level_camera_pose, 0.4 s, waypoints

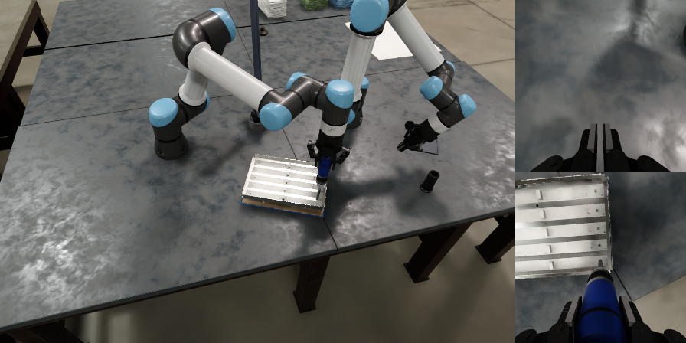R 224 825 778, 0 100 -1, 96 0 -27, 38. L 611 996 1039, -50 86 13, 4 -13 99, 6. Camera 1076, 0 74 67, 100 0 0
R556706445500600499596500473038 L653749510450586513504487599006

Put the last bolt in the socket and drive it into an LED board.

R556707445500600499596500473000 L670748527474596508494490599008
